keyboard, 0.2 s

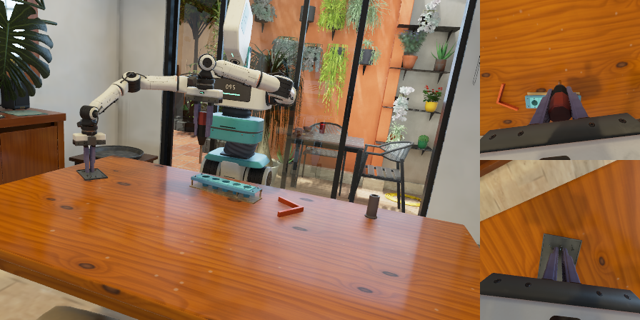R -640 485 1556, 0 100 0, 77 0 64, 10. L -122 230 1335, 1 100 1, -94 0 33, 34. Base. Camera 500, 2 23 97, 100 -10 0

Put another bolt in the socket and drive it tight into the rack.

R> x10 L> x34
